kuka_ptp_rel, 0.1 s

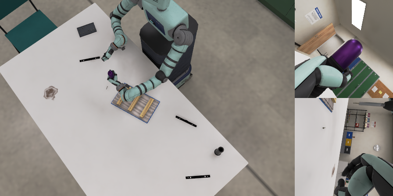R joints 34 31 -44 122 11 -100 40, 514 -147 121, 55 -54 -63, 79 58 20, 3, tips 15 28 90, 15 50 92, 6 36 62. L joints 52 17 2 65 148 -96 46, 554 73 307, -61 -76 22, -79 60 -14, 0, tips 31 -52 87, 16 -28 63, 5 -26 61. Torso joints 220. Base. Camera 833 875 1909, -19 -29 -94, -76 65 -5

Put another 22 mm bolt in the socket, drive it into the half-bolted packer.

R: PTP_REL {A1 -3.01, A2 2.09, A3 3.08, A4 1.34, A5 1.37, A6 1.56, A7 1.42}
R: GRIP(2.7)
L: PTP_REL {A1 -3.41, A2 0.23, A3 0.04, A4 3.23, A5 0.90, A6 -0.81, A7 -0.05}
